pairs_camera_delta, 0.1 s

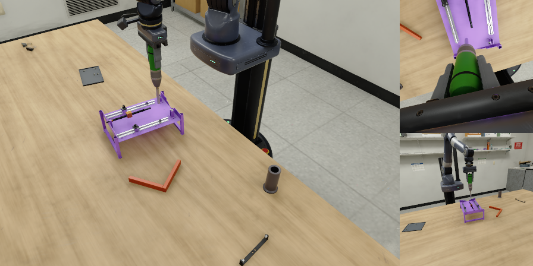R -147 -234 1057, -1 74 68, -55 -57 61, 36. Base. Camera 842, 1 -74 -67

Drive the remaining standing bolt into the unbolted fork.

position x=+36 y=+7 z=-1 rotation rx=-0.1 ry=+0.2 rz=-0.3 grip=-36
